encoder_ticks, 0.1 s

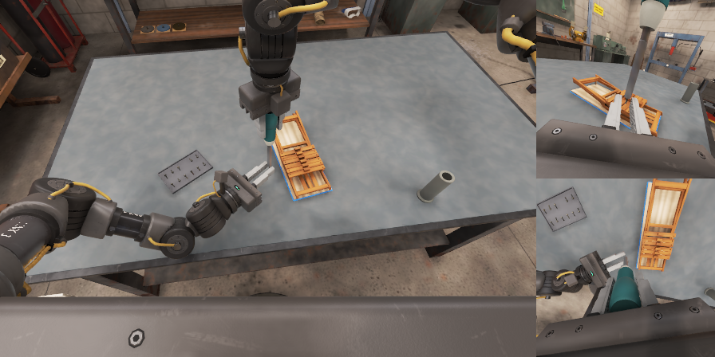R joints 113 -1 -111 91 -68 22 -32, 509 -4 259, 1 0 -100, 56 -83 1, 35. L joints 49 26 -118 100 57 -16 -134, 506 2 101, 71 -71 -3, -71 -71 1, 15. Torso joints 749. Base. Head 0 58. Camera 119 0 670, 53 0 -85, 0 -100 0
3330,2034,780,3083,1278,2294,1683,35,2603,2345,706,3181,2693,1867,518,15,749,0,0,2048,2047,2708

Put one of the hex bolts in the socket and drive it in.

3332,2034,781,3084,1277,2296,1684,0,2605,2353,692,3196,2709,1867,509,16,748,0,0,2048,2047,2708
